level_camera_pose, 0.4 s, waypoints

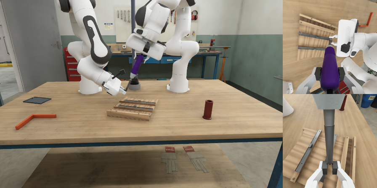R -101 300 895, 83 56 4, 4 0 -100, 9. L -8 118 899, -42 91 -2, -91 -42 -4, 33. Camera 1186, 0 33 94, 100 0 0
R475575474583556504504500400009 L498530475458591498409458496033

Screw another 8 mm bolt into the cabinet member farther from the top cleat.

R474575474583556503505499400009 L498529475458591498409458496000
